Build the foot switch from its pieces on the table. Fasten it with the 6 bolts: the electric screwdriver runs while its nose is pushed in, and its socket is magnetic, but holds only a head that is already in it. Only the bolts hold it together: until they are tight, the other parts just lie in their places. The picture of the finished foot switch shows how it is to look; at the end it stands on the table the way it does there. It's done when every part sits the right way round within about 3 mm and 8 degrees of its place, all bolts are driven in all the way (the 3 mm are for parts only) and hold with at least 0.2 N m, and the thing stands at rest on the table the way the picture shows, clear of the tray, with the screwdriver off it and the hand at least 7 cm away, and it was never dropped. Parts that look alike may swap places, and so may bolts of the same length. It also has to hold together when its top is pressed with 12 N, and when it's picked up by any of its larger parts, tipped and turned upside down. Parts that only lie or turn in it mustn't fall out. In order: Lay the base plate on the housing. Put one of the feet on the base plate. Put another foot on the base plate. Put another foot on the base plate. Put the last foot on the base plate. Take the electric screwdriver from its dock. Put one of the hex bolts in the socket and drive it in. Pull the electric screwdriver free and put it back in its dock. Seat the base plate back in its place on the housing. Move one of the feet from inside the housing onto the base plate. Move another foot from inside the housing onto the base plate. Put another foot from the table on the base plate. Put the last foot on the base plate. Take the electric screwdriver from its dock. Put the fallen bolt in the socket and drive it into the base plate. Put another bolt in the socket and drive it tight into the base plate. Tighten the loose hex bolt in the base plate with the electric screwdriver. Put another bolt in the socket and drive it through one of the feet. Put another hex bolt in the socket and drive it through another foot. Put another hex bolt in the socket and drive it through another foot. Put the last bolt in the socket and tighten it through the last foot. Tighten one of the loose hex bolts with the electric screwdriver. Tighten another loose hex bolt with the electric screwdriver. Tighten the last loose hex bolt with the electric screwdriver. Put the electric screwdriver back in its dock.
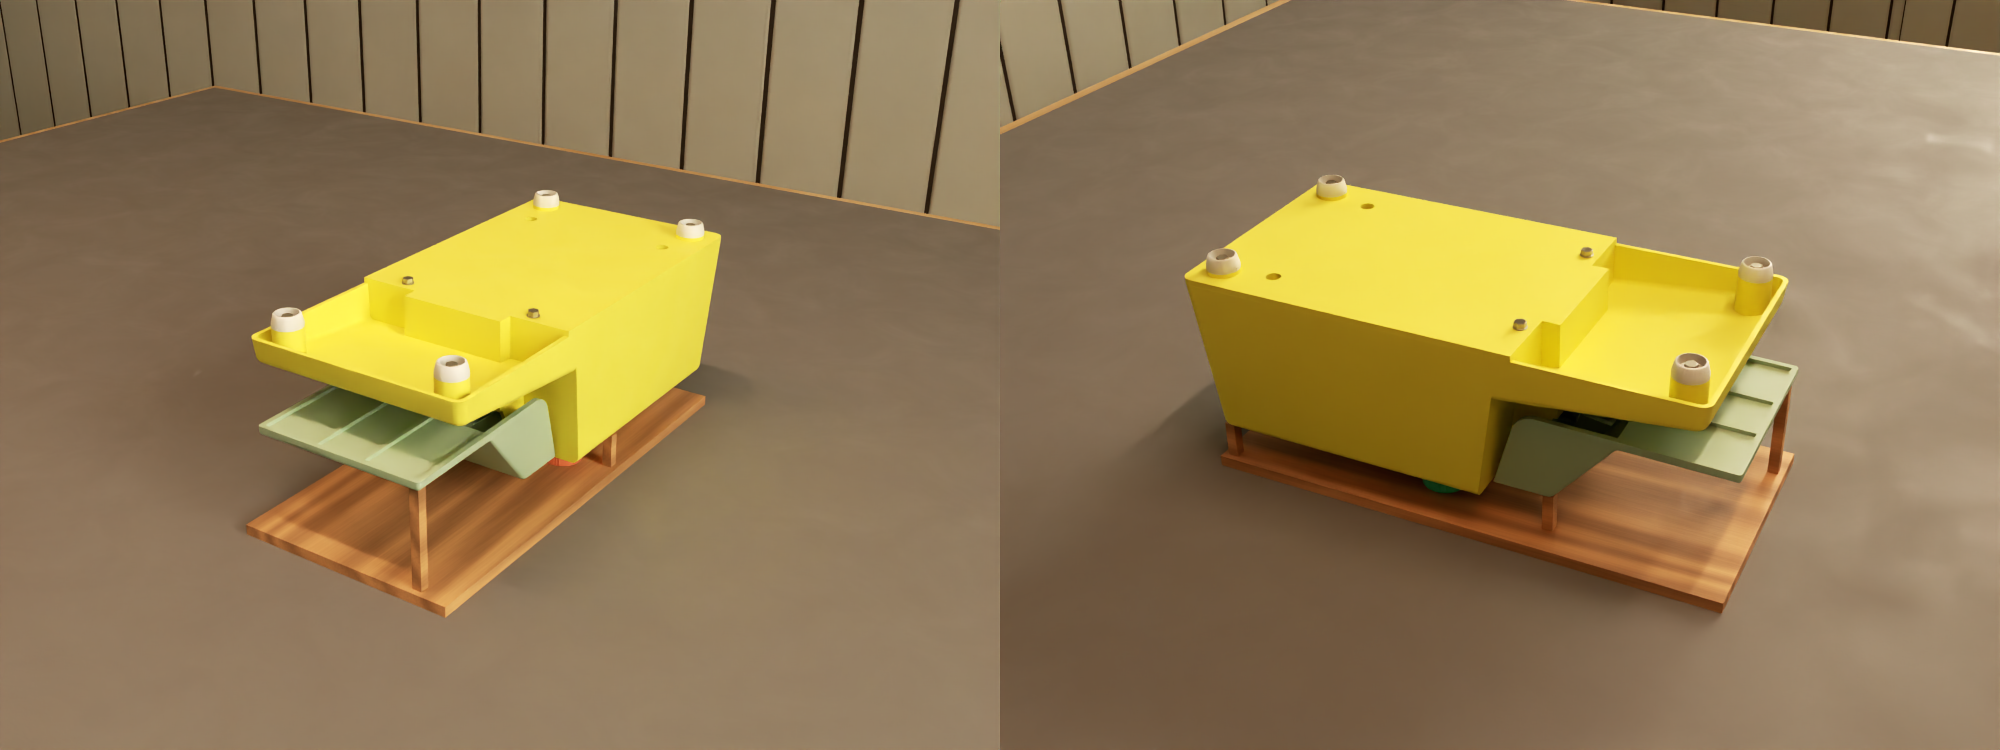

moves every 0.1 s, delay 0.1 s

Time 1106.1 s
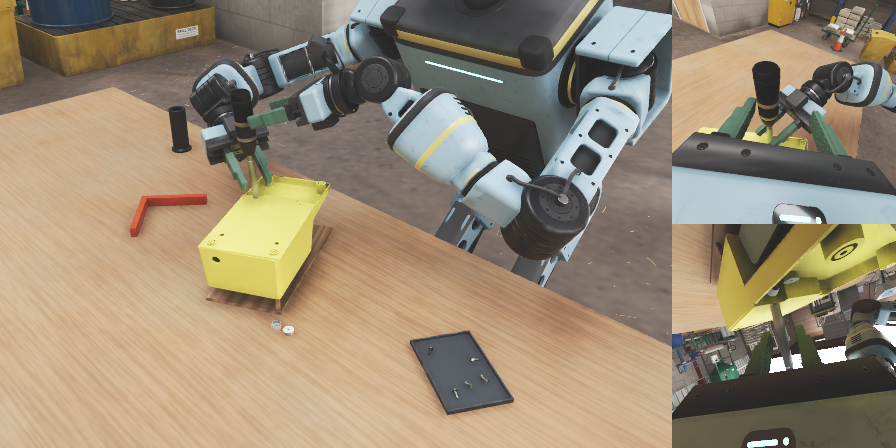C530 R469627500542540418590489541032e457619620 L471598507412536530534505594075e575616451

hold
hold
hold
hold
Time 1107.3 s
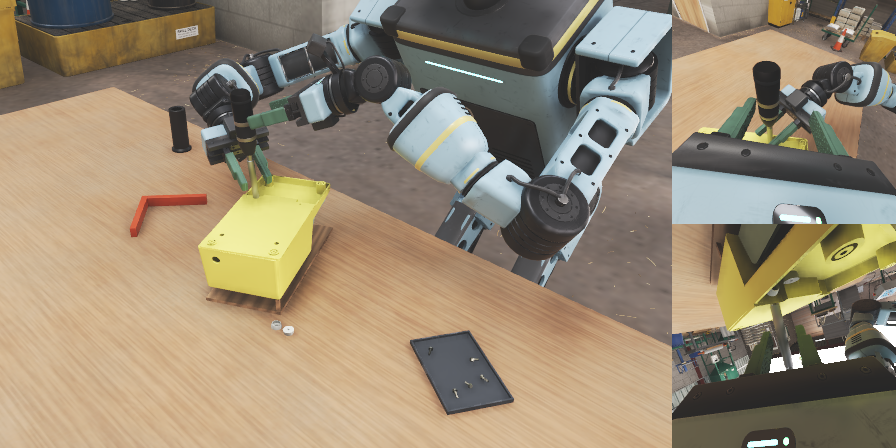C530 R469627500542540418590489541032e457620620 L471598507412536530534505594075e575616451

hold
hold
hold
hold
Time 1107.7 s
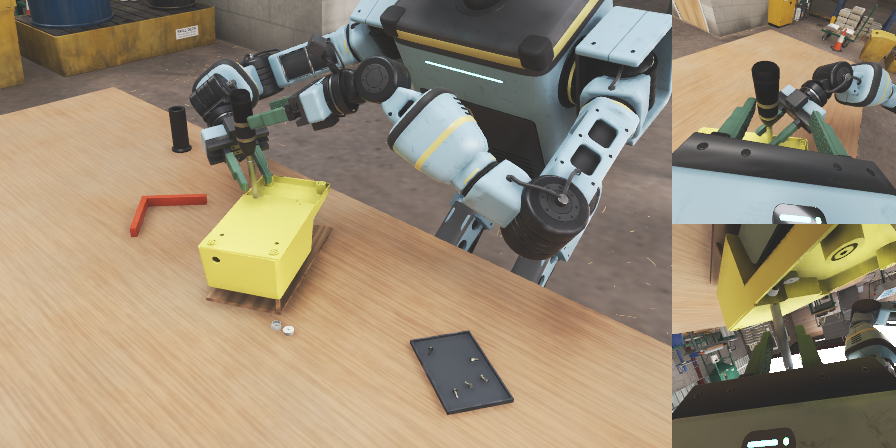C530 R469627500542540418590489541032e457620620 L471598507412536530534505594075e575616451

hold
hold
hold
hold
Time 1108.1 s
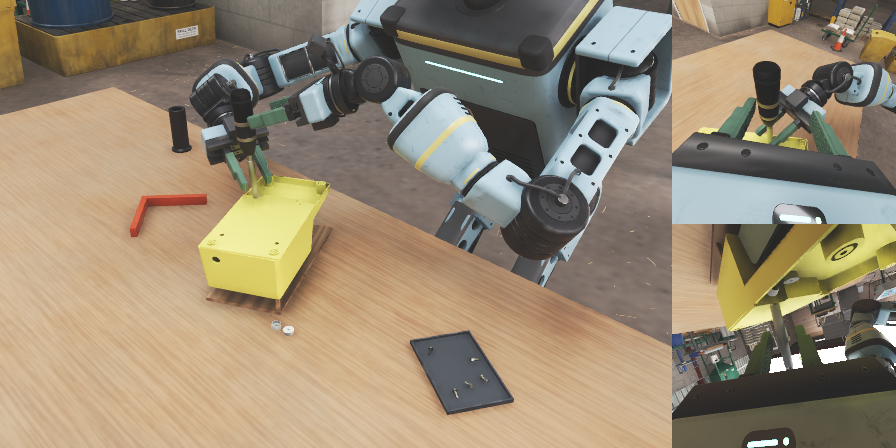C530 R469627500542540418590489541032e457620620 L471598507412536530534505594075e575616451

hold
hold
hold
hold
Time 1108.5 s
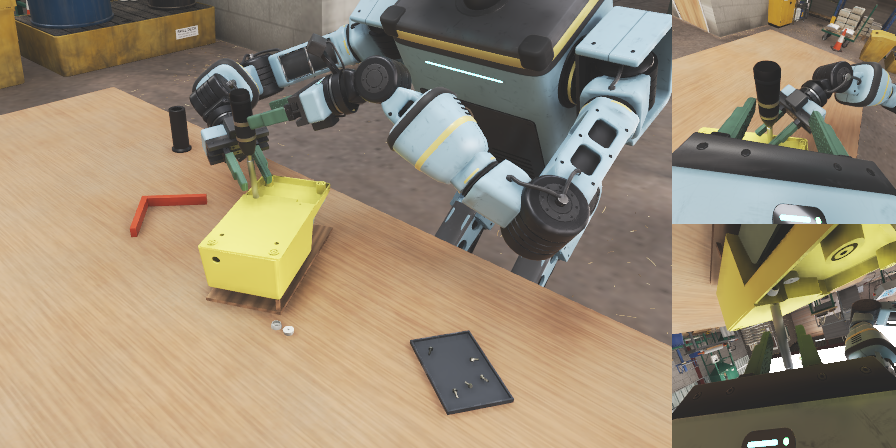C530 R469627500542540418590489541032e457620620 L471598507412536530534505594075e575616451

hold
hold
hold
hold
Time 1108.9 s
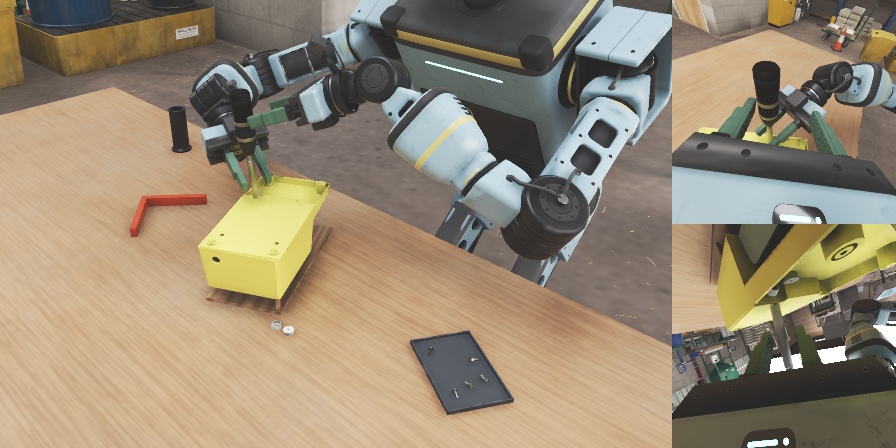C530 R469627500542540418590489541032e457620620 L471598507412536530534505594075e575616451

hold
hold
hold
hold
